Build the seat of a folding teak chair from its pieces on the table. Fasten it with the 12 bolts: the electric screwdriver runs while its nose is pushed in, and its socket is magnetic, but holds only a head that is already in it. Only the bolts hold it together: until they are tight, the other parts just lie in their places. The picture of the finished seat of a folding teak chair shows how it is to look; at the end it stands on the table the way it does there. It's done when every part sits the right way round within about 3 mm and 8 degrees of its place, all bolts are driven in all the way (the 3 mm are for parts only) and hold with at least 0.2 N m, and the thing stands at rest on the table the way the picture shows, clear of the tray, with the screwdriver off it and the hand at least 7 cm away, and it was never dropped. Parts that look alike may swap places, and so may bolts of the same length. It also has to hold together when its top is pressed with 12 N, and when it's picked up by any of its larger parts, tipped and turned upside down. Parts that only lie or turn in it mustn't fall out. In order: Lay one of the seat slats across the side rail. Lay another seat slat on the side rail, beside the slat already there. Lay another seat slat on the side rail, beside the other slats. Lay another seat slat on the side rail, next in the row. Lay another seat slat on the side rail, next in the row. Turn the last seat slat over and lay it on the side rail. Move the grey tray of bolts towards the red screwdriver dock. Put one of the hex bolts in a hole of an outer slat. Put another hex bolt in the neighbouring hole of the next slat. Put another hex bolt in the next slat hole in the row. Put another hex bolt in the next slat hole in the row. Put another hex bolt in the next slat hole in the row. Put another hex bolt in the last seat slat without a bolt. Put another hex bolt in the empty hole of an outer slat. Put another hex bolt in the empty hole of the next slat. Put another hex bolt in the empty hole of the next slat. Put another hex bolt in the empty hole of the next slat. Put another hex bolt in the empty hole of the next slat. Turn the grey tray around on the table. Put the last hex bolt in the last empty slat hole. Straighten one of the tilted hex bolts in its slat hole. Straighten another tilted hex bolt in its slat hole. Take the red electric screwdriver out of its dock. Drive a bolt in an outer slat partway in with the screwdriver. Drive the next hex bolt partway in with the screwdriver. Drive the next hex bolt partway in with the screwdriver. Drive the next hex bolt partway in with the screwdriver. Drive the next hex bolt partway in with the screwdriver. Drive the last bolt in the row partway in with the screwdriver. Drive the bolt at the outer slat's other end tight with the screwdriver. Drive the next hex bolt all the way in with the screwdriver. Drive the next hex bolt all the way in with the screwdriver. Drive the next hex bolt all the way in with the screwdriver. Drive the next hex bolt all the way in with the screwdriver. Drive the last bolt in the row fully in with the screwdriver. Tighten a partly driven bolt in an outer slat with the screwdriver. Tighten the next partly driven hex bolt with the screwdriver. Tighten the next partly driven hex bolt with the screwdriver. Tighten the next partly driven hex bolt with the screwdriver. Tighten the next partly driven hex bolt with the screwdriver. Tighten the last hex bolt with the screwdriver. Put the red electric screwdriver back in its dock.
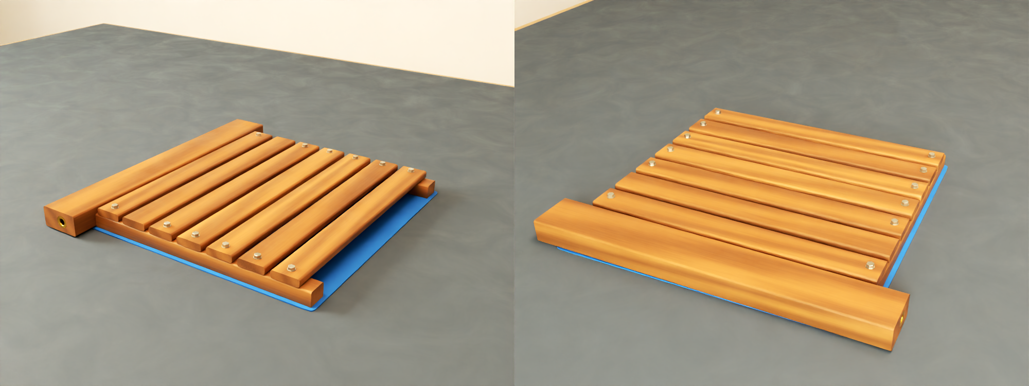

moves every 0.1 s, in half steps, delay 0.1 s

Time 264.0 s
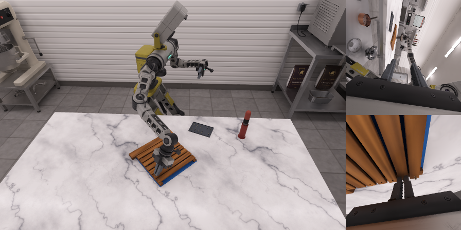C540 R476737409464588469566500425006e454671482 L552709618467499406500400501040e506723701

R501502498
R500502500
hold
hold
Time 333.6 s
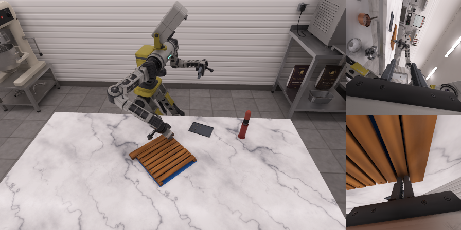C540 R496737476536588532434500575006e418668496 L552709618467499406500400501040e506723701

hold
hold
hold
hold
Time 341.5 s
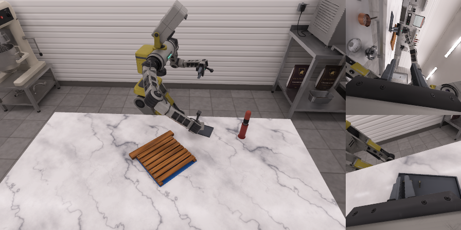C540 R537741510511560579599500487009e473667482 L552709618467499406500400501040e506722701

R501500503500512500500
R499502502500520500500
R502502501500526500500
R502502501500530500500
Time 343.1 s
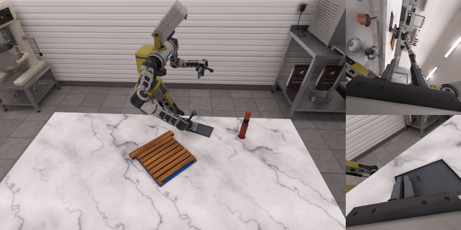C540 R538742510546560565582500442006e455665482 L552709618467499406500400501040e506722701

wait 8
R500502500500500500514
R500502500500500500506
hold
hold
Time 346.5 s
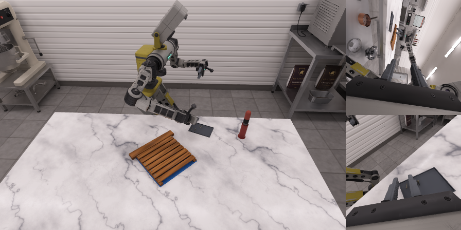C540 R538729510553560560575500434026e446663483 L552709618467499406500400501040e506722701

R502540496500522500500
R501538498500512500500
R500526500
R500510500
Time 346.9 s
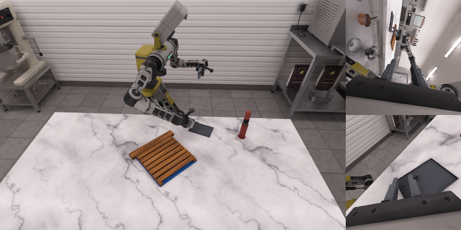C540 R538738510560560553566500425026e445664483 L552709618467499406500400501040e506722701

hold
hold
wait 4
R500504500500500500486
R500512500
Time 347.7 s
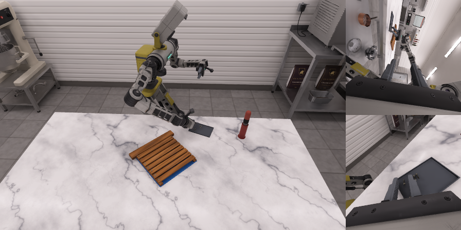C540 R538738510560560552566500425026e446664483 L552709618467499406500400501040e506722701

R499518502
R497516501
R498510499
hold
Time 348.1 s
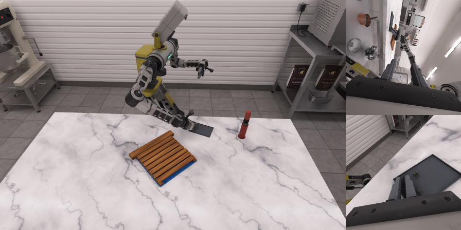C540 R538741510560560552566500425012e447664483 L552709618467499406500400501040e506722701

hold
R500500500500500500488
hold
hold
hold
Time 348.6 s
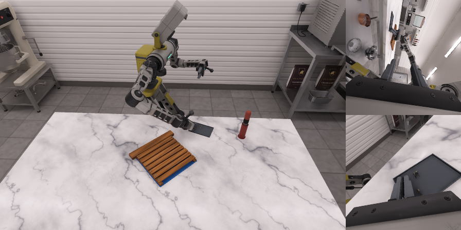C540 R538742510560560553566500425006e448664483 L552709618467499406500400501040e506722701

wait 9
R500490500
R499472502
R494458498496498505500
R488452486488494512500
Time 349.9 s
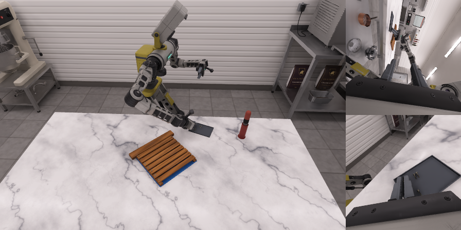C540 R538739510560560552566500424006e446664483 L552709618467499406500400501040e506722701

R478462469478492521500
R464484451466488534500
R456500439459486541500
R454504433456486543500
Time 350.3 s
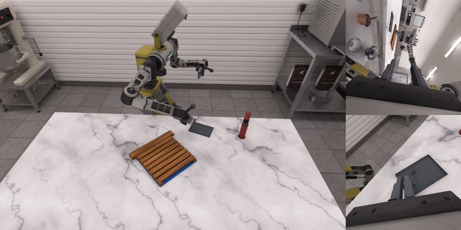C540 R533731504546577545571499429006e441662484 L552709618467499406500400501040e506722701

R455502431455486542500
R455500431453486541500
R455500431452486538500
R457498432450486538500
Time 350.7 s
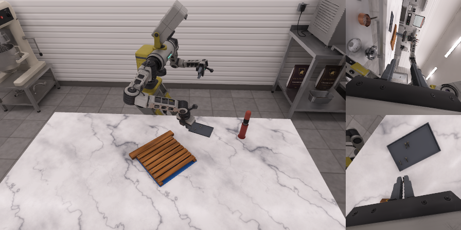C540 R523731489515597518578499437006e444661483 L552709618467499406500400501040e506722701

R457494432450484538500
R457494432449484535500
R461498436453486530500
R467504445461488527500
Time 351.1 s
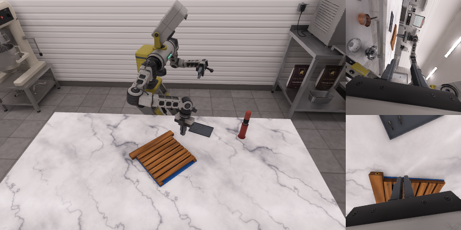C540 R513730473489597480584499446006e449661482 L552709618467499406500400501040e506722701

R476514464472490521500
R489524485
R497522497497498503500
R500512500
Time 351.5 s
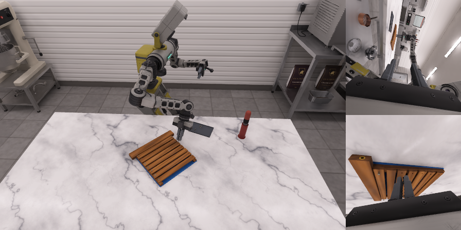C540 R508733465477588459588500452006e452662482 L552709618467499406500400501040e506722701

hold
R500500500500500500500
hold
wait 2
R500506504
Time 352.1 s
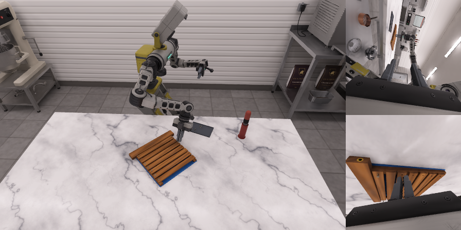C540 R508734465477588458588500452006e452663482 L552709618467499406500400501040e506722701

R500512506
R498512504
R496508498
R495504496
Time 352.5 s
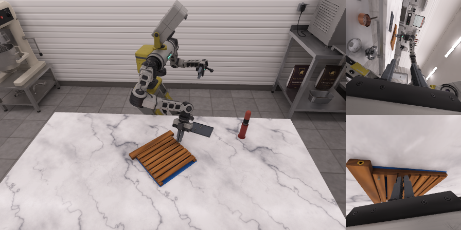C540 R508736466477588458588500452006e453663482 L552709618467499406500400501040e506722701

R495502496
R499502497
R502502501e507494499
R504502502
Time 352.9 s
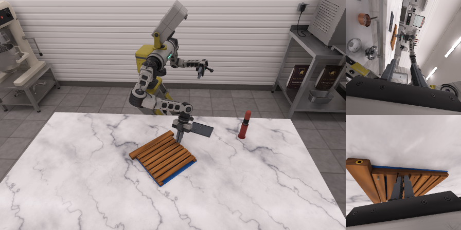C540 R507736465477588458588500452006e452663482 L552709618467499406500400501040e506722701

hold
hold
hold
hold
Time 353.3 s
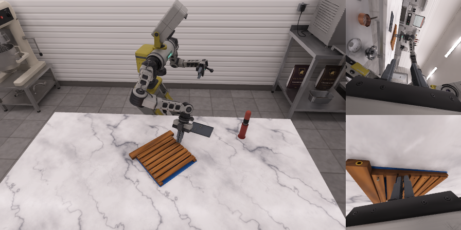C540 R507737465477588458588500452006e453662482 L552709618467499406500400501040e506722701

hold
hold
hold
hold
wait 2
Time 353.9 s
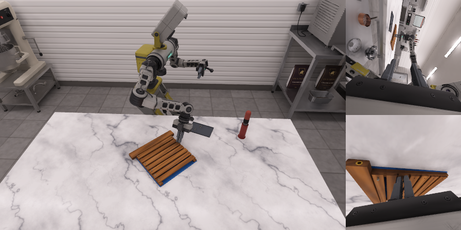C540 R507737465477588458588500452006e453662482 L552709618467499406500400501040e506722701

R500500500500500500514
R500500500500500500508
hold
hold
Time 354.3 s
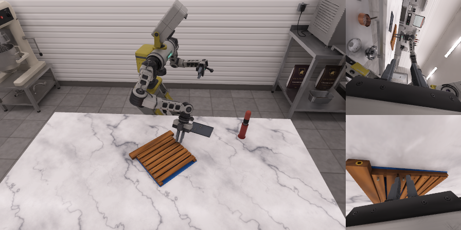C540 R507737465477588458588500452014e453662482 L552709618467499406500400501040e506722701

hold
R500486500
R501470503501504498500
R508468512505520493500
